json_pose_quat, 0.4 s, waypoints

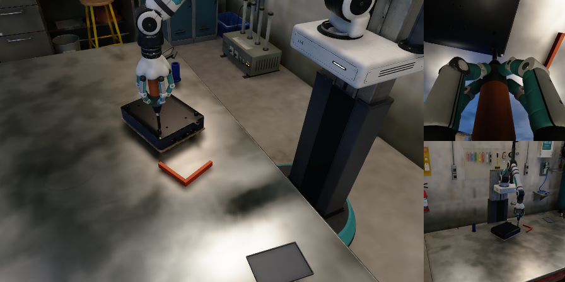R 658 -127 212, 1 0 -100, 41 91 1, 30, tips 0 -22 146, 22 -7 145, 13 19 146, -14 19 146, -22 -7 146. Base. Camera 874 729 773, -34 -68 -65, -90 43 2
{"arm": {"position": [0.658, -0.127, 0.212], "rotation": [0.007, 0.211, 0.977, 0.002], "gripper": 0.030, "thumb": [0.000, -0.022, 0.146], "index": [0.022, -0.007, 0.145], "middle": [0.013, 0.019, 0.146], "ring": [-0.014, 0.019, 0.146], "little": [-0.022, -0.007, 0.146]}, "base": [0.000, 0.000, 0.000]}

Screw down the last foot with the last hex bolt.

{"arm": {"position": [0.660, -0.126, 0.223], "rotation": [0.008, 0.212, 0.977, 0.003], "gripper": 0.015, "thumb": [-0.003, 0.000, 0.133], "index": [-0.001, 0.000, 0.131], "middle": [-0.005, -0.004, 0.128], "ring": [0.002, -0.010, 0.125], "little": [0.009, 0.005, 0.123]}}
